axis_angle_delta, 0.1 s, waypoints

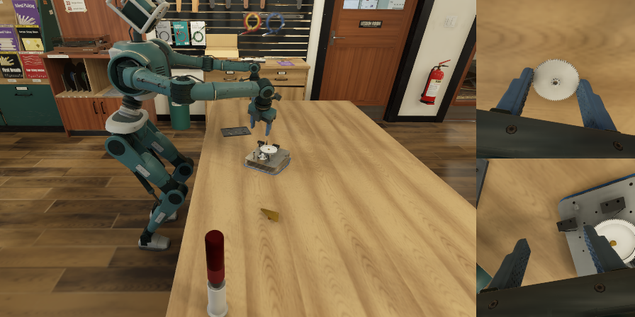R 587 -274 126, -1 32 -95, 80 -57 -20, 66. L 596 331 51, 0 -6 -100, 19 98 -5, 54. Base. Camera 481 -1363 605, 1 87 -50, 100 0 1

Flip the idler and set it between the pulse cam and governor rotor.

right position: -4.3 7.7 2.4; rotation: 0.95 0.17 -0.26 25.5
left position: -3.1 -7.2 3.7; rotation: -0.77 0.18 0.61 24.6; gripper: 4.4
base: 0.0 0.0 0.0
